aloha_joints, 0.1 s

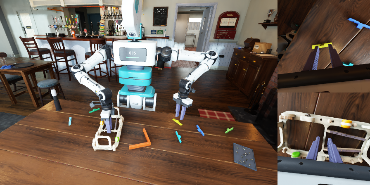R joints 72 21 -93 82 74 -78 144, 483 -81 38, 1 0 -100, -99 -16 0, 26. L joints 38 90 -70 129 68 -65 -2, 273 378 56, 0 0 -100, 72 70 0, 32. Torso joints 393. Base. Camera 1105 233 644, -88 -17 -45, -19 98 1
[0.657, 1.571, -1.229, 2.254, 1.182, -1.141, -0.027, 0.25, 1.252, 0.365, -1.630, 1.426, 1.289, -1.361, 2.509, 0.21, 0.393, 0.000, 0.000, 0.000]

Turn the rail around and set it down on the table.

[0.657, 1.571, -1.230, 2.253, 1.182, -1.141, -0.027, 0.25, 1.233, 0.360, -1.635, 1.408, 1.275, -1.343, 2.503, 0.21, 0.393, 0.000, 0.000, 0.000]
